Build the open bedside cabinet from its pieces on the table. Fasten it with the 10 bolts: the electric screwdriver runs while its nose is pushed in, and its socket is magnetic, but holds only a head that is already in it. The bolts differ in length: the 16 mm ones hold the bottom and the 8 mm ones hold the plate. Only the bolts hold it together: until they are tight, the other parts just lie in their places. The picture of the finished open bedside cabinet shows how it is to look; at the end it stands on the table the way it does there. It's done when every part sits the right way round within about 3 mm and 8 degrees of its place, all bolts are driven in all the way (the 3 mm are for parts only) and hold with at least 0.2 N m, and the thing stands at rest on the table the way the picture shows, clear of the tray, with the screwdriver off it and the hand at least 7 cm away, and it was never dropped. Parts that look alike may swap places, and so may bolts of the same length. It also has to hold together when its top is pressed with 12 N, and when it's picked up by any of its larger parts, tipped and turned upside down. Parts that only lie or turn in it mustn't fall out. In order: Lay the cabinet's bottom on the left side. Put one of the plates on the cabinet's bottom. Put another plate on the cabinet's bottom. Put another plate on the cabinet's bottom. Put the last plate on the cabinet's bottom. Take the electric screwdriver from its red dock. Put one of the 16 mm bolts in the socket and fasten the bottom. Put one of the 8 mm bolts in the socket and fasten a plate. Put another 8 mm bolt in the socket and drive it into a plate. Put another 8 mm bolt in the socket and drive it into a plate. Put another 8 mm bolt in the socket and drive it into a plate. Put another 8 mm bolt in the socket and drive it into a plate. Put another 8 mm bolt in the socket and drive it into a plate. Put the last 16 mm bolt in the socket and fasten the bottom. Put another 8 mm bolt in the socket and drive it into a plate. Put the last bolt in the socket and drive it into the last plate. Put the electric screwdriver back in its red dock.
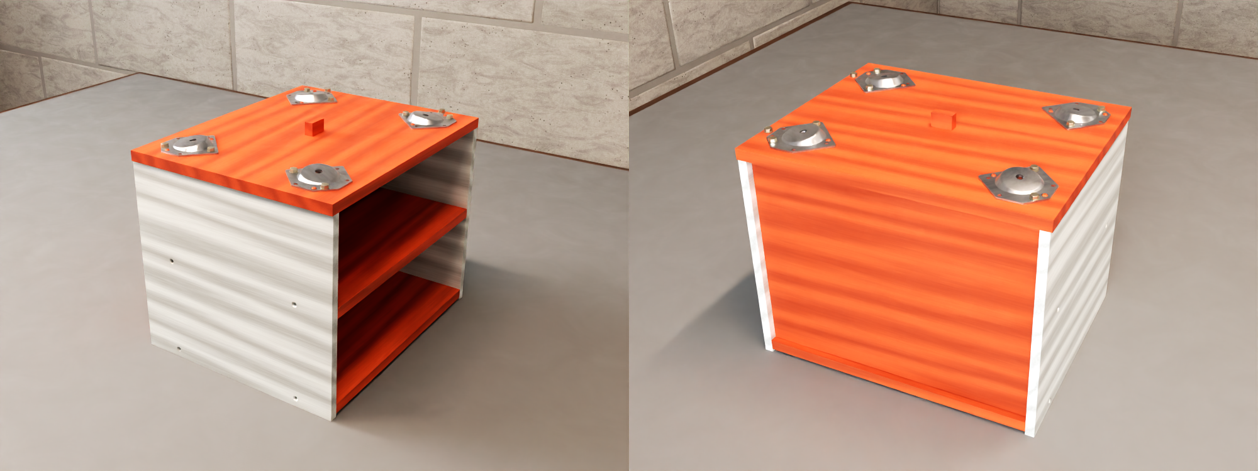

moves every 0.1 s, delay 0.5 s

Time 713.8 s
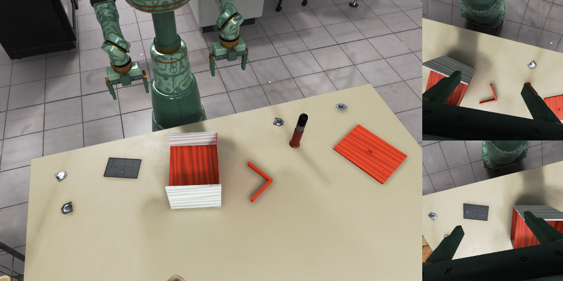C555 R422717456500600501596500529110e397661524 L512709480502600499596498528110e509660551

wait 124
Le505500500
Le521498500
L500499500e535495499
Le541492497
Le543489495
Le542486492
Le540483489
Le537480488
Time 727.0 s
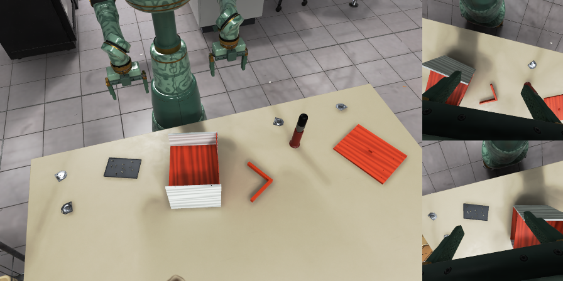C555 R422718456500600501596500529110e397661524 L512709480502600499596498528110e517659551

Le534478486
Le527480486
hold
hold
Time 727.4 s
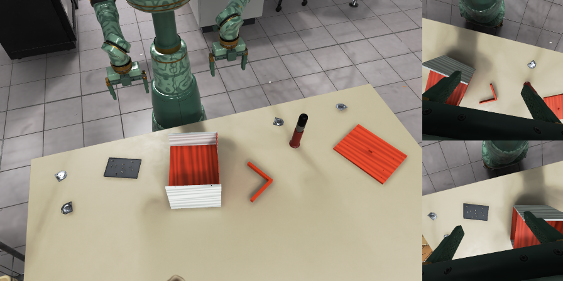C555 R422718456500600501596500529110e397661524 L512709480503600499596498528110e534654548

L499500501
hold
hold
hold
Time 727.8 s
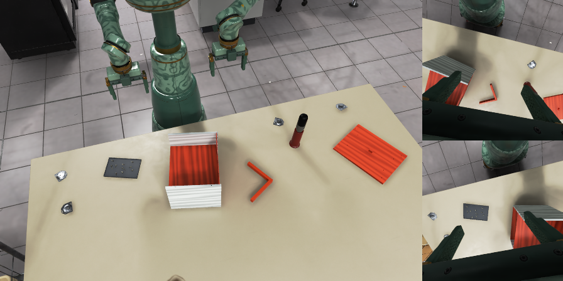C555 R422718456500600501596500529110e397661524 L512709480503600499596498528110e545647544

hold
R500499500e485500495
Re469500487
Re462498482
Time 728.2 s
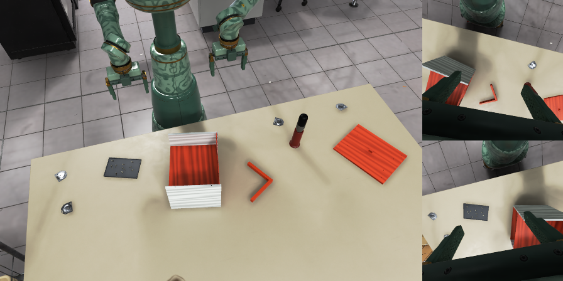C555 R422718456500600501596500529110e397661524 L512709480502600499596498528110e545647544

Re461494479
Re463491476
Re465488474
Re467485472
Re470481470
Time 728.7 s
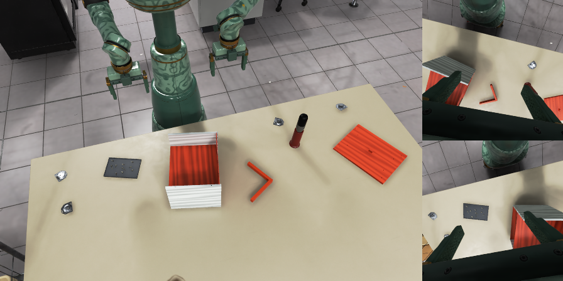C555 R422717456499600501596501529110e387661520 L512709480502600499596498528110e545647544

Re473479470
Re478478470
Re483480474
hold
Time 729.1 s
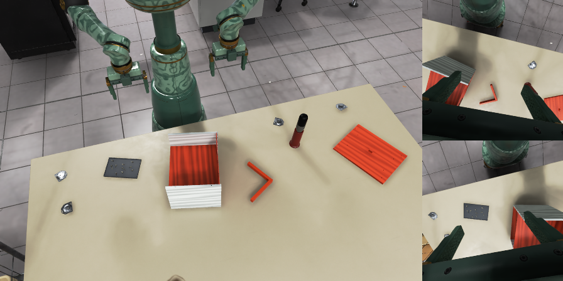C555 R422717456499600501596501529110e373656509 L512709480502600499596498528110e545647544

hold
hold
R500500501
hold
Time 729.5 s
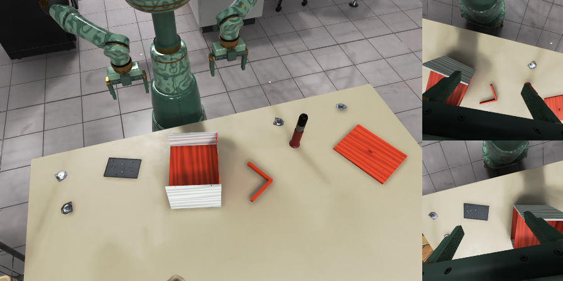C555 R422717456499600501596501529110e364647497 L512709480502600499596498528110e545647544

hold
hold
hold
hold
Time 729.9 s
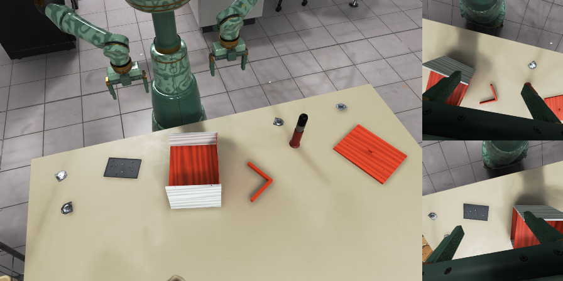C555 R422717456499600501596500529110e363647496 L512709480502600499596498528110e545647544

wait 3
R497497497499500500460 L505498499500499500500
R492491490498500500460 L514495497500498500500
R485483481496500501473 L526493495500495500500
R477475471494500502500 L539492494500492500500
R472469466493500502500 L547490494500490500500
R471467465492500502500 L550488494500489500500
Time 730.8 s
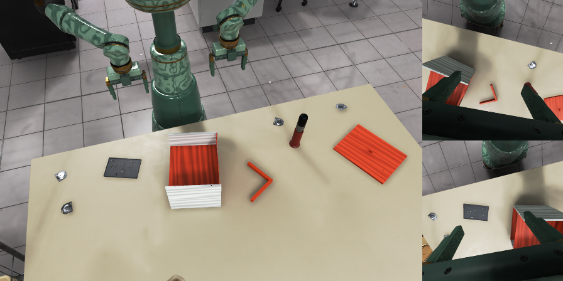C555 R422717456500600501596500529105e363647496 L512709480502600499596498528110e545647544

R472468466491500503500 L550488495500488500500
R473468465490500503500 L551488495500487500500
R474470466489500503500 L549488494500487500500
R473471464489500503500 L550487492500487500500
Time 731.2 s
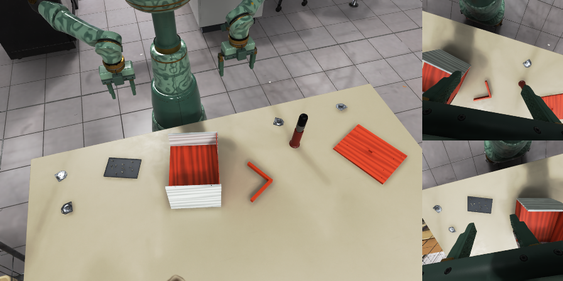C555 R414709446498600494596504529062e357641492 L525706478502600499593498536110e552642545

R473472463489500503500 L549486492500486499500
R473470463490500503500 L547484492500486499500
R472467462490500502500 L549484492500487499500
R471466460490500502500 L550484493499488500500
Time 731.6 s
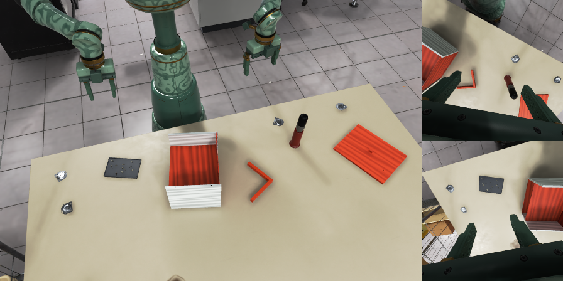C555 R402695431495598480596511528062e350635489 L547701475502600500585499553110e558637546

R471468461490500503500 L549486494499489500500
R472470462491500503500 L550488492500489499500
R476474468493500502500 L543491492500491499500
R482479476495500501500 L532493493500494499500
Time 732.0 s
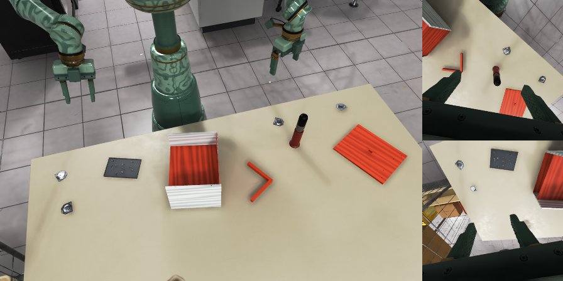C555 R391682414491593465595519525062e346628487 L568695472502600500572498569110e562631542

R488486485 L519495495500497499500
R495493494498500500500 L508498498
R499498499
hold
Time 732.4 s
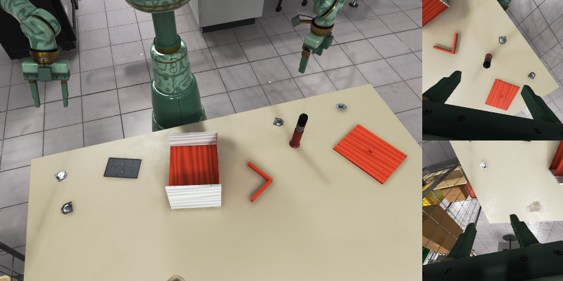C555 R379669398488588453594525523062e344623483 L589689469501600500560499580110e563624533

hold
hold
L500499500 B500501500
B500507498
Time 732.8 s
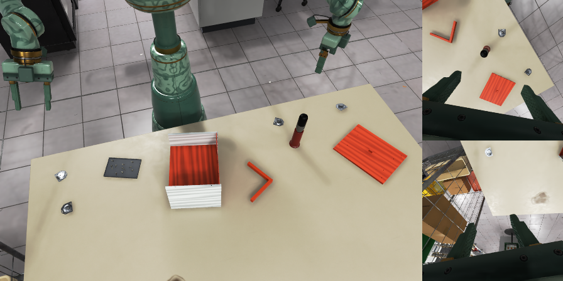C555 R375664392488586450594526522062e344621482 L596688467502600501556499583110e562621528

B501516494
B501526491
B501535489
B501541487
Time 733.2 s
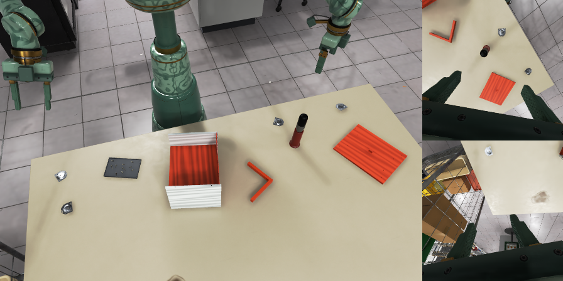C555 R375664392487586450594526522062e344621482 L596688467502600500557498582110e562621529

B502546485
B502548484
B502546484
B501543486
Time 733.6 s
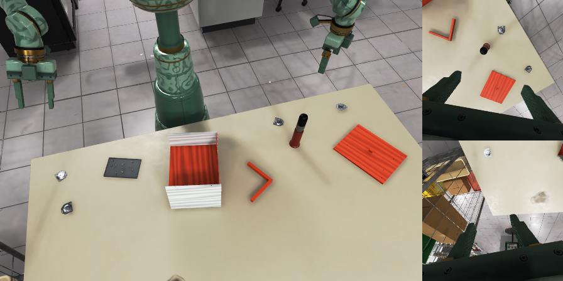C555 R379664395487586450594526520062e353621487 L602687466503600500558498581110e571621528

B501538488
B501530490
B501520493
B500510497
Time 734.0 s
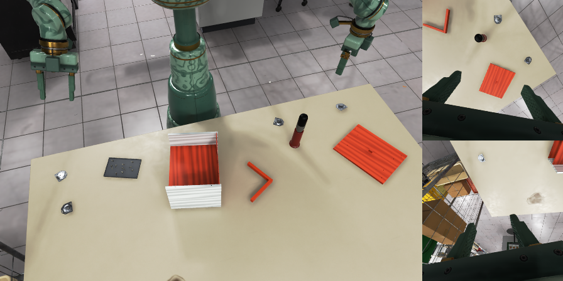C555 R392664403484586451595526516062e369621496 L618688464502600500562498579110e589621527

B500506498
B499511497
B498520494
B498528491
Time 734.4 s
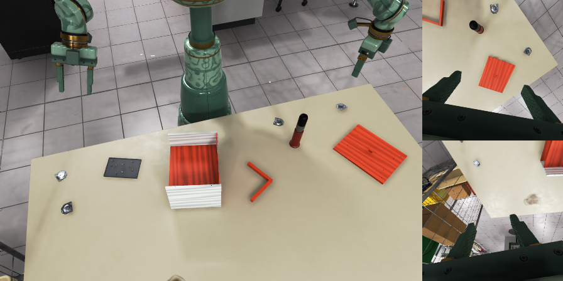C555 R402664408482586451596527512062e380621502 L630688461502600500564499576110e601621526

B498535488
B497541486
B497544485
B497545485
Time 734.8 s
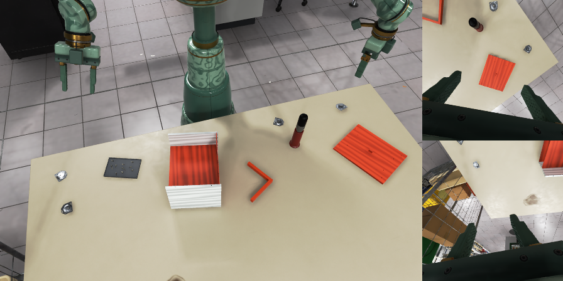C555 R402665410483586452596526511062e384621504 L631687460503600500565498576110e606621526

B497544486
B497540487
B498534489
B498527491
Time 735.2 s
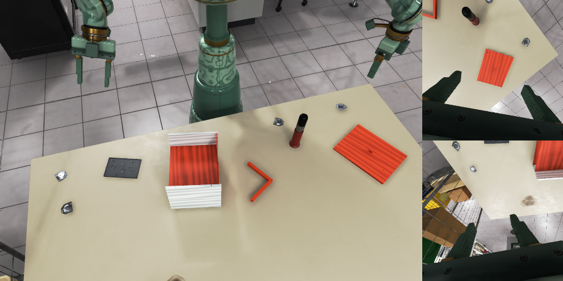C555 R414664417480586452596526508062e399621512 L644688459502600500568498573110e620621525

B499519494
B499510496
hold
hold
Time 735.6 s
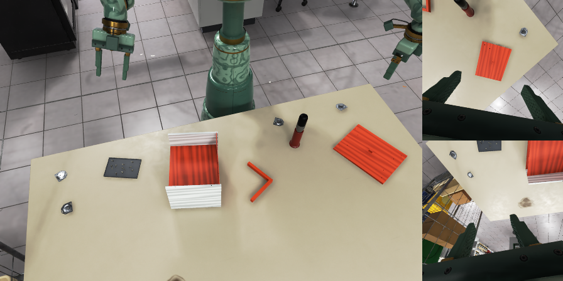C555 R426664425478586453596527504062e413621520 L657688457502600500571499570110e636621524

R499500501
hold
hold
L501500501
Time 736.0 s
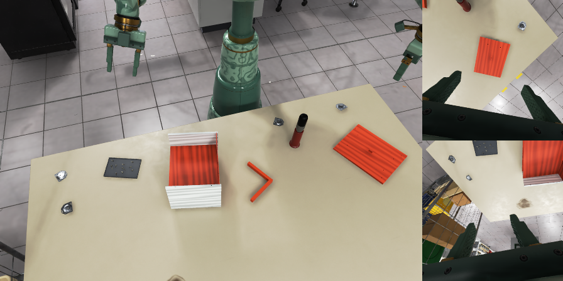C555 R430664427477586453596527502062e418621522 L662688456502600500572498569110e640621523

hold
hold
hold
hold
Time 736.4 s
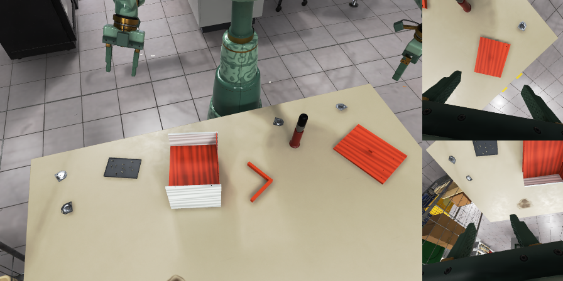C555 R430664427478586453596526502062e418621522 L661688456502600500572498569110e640621524

hold
hold
hold
Le502504501
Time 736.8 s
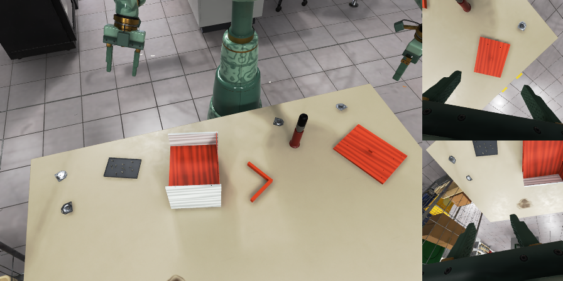C555 R430664427478586453596526502062e418621522 L661688456502600500572498569110e640621524

hold
Re498506499 L500499501e504508503
R500498500 Le505509503
R500499501e498509498 Le505511503
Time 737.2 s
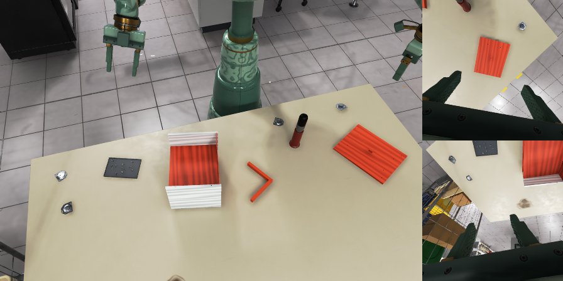C555 R430664427478586453596526502062e418621522 L662688456502600500572498569110e640621524

Re498509498 Le505511502
Re498511498 L500499500e505512502
Re498512497 Le506513502
Re498512497 Le506514502
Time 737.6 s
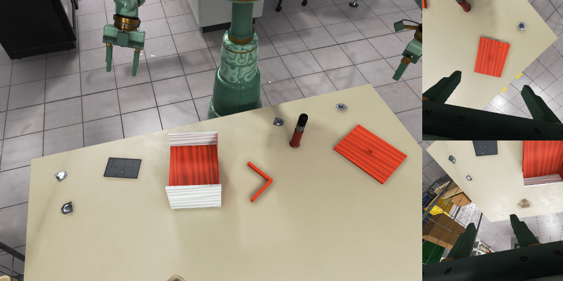C555 R430664427478586453596526502062e417624522 L661688456502600500572498569110e642624525

Re499513496 Le505514502
Re499513496 Le505515501
Re499514495 Le505515501
R500499500e499515495 Le505516500
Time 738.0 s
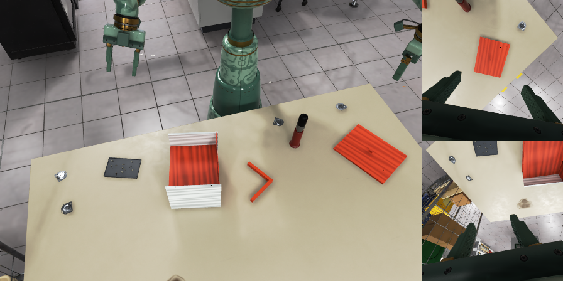C555 R430664427478586453596526502062e416628521 L661687456502600500572498569110e644629526

Re500514495 Le504515499
Re500514495 Le504515499
Re500514495 Le504514499
Re500514495 Le504514499
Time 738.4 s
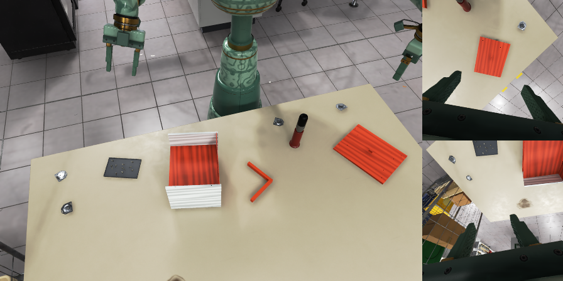C555 R430664427478586453596526502062e416634519 L662687456503600500572498569110e646636527

Re500513494 Le503514498
Re500513495 Le503513498
Re500512495 Le503512498
Re501511495 Le503510498
